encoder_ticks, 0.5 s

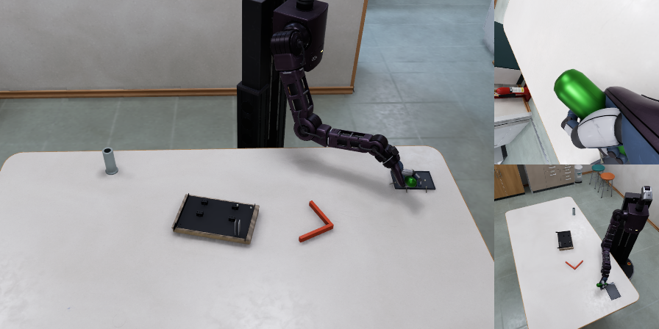R joints 21 11 -8 79 2 -42 148, 651 -193 86, 92 38 -9, 17 -58 -80, 0, tips 30 53 86, 17 30 58, 5 30 59, -7 26 55, -18 25 53. Torso joints 686. Base. Camera 819 -1646 1328, -39 64 -66, 85 53 1
2288,2170,1953,2944,2068,1565,3727,0,30,53,86,17,30,58,5,30,59,-7,26,55,-18,25,53,686,0,0,2048

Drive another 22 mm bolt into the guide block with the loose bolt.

2292,2173,1955,2957,2072,1548,3724,0,29,55,86,18,39,47,4,39,46,-9,35,46,-18,34,40,686,0,0,2048
